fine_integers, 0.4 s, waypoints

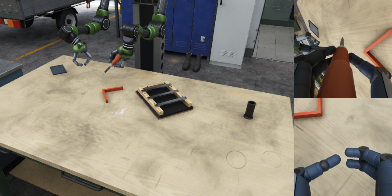R 610 -158 121, 37 36 -86, 68 -74 -1, 7, tips 0 -13 130, 12 12 131, -12 12 131. L 603 69 175, -3 -70 -71, 34 66 -67, 19, tips 0 16 144, 12 -21 146, -12 -18 146. Base. Camera 1759 776 764, -78 -33 -53, -39 92 0
61027,-15843,12082,-26511,-10254,-7276,741,0,-1267,12981,1151,1155,13069,-1152,1214,13092,60283,6872,17460,4963,27671,-11452,1884,0,1608,14401,1151,-2125,14609,-1151,-1847,14594,0,0,0

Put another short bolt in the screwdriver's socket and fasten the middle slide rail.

63219,-24998,11132,-24742,-16932,-11042,725,0,-1273,12975,1151,1246,13057,-1151,1161,13083,56146,18949,20347,6933,29400,-6009,408,0,-323,13496,1151,-208,13912,-1152,-307,13990,0,-6,-2
